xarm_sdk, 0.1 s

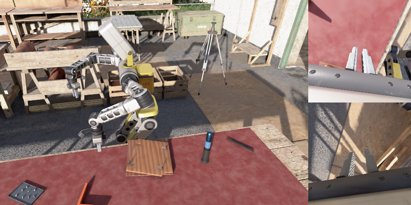R 458 -120 142, 0 0 -100, -63 78 0, 25. L 261 459 104, 2 0 -100, 3 -100 0, 12. Base. Camera 113 1427 1005, -15 -83 -53, -99 17 0
right.set_servo_cartesian([457.9, -120.2, 142.4, -179.8, 0.0, -141.2])
right.set_gripper_position(195)
left.set_servo_cartesian([261.3, 459.3, 103.6, 179.9, -1.1, 1.7])
left.set_gripper_position(93)
base.move(0.0, 0.0, 0.0)

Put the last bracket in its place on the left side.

right.set_servo_cartesian([458.9, -120.4, 141.7, -179.8, -0.1, -141.2])
left.set_servo_cartesian([262.2, 459.4, 103.2, 180.0, -1.0, 1.7])
base.move(-26.0, 0.0, 0.0)
